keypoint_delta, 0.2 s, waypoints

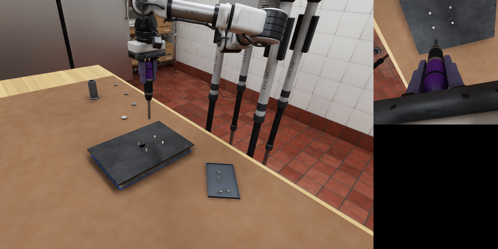R -115 271 724, 0 100 -1, -74 0 -67, 30. Base. Camera 529, 3 52 85, 100 -6 0

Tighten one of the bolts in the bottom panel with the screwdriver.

R519530479479500479523500519
